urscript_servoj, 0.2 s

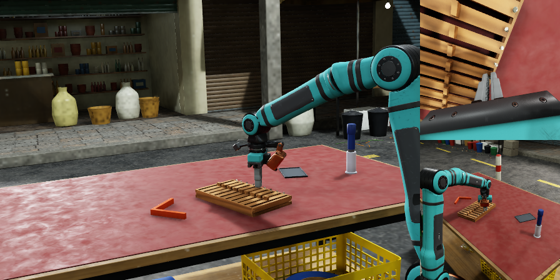R joints -13 8 108 -1 64 154, 690 140 45, 1 0 -100, 63 -78 1, 6. Base. Camera -666 1140 532, 85 -50 -19, -52 -85 -5
servoj([-0.2224, 0.1329, 1.8772, -0.0123, 1.1152, 2.6906])
rq_move(241)
set_base([0.000, 0.000, 0.0000])

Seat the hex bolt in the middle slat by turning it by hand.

servoj([-0.2206, 0.1356, 1.8781, -0.0057, 1.1164, 2.9192])
rq_move(247)
set_base([0.000, 0.000, -0.0001])
